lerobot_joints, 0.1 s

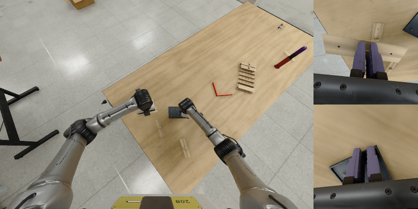R joints 23 21 -44 76 22 -93 141, 459 -231 780, -9 -26 -96, -96 28 1, 9. L joints 40 22 -63 106 46 -103 -98, 428 61 963, -1 -1 -100, 26 -97 0, 7. Torso joints 488. Base. Head 0 69. Camera 216 0 1612, 37 0 -93, 0 -100 0
{"right_j1.pos": 23.1, "right_j2.pos": 21.0, "right_j3.pos": -44.5, "right_j4.pos": 75.7, "right_j5.pos": 21.7, "right_j6.pos": -93.1, "right_j7.pos": 140.6, "right_grip.pos": 10, "left_j1.pos": 40.0, "left_j2.pos": 22.0, "left_j3.pos": -62.6, "left_j4.pos": 105.8, "left_j5.pos": 46.5, "left_j6.pos": -103.3, "left_j7.pos": -98.2, "left_grip.pos": 7, "t1.pos": 488.4, "forward.pos": 0.0, "left.pos": 0.0, "turn_left.pos": 0.0, "pan.pos": 0.0, "tilt.pos": 68.5}

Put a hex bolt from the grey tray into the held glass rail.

{"right_j1.pos": 23.1, "right_j2.pos": 21.0, "right_j3.pos": -44.5, "right_j4.pos": 75.7, "right_j5.pos": 21.7, "right_j6.pos": -93.0, "right_j7.pos": 140.6, "right_grip.pos": 13, "left_j1.pos": 40.0, "left_j2.pos": 22.0, "left_j3.pos": -62.6, "left_j4.pos": 105.8, "left_j5.pos": 46.5, "left_j6.pos": -103.3, "left_j7.pos": -98.2, "left_grip.pos": 0, "t1.pos": 488.4, "forward.pos": 0.0, "left.pos": 0.0, "turn_left.pos": 0.0, "pan.pos": 0.0, "tilt.pos": 68.5}
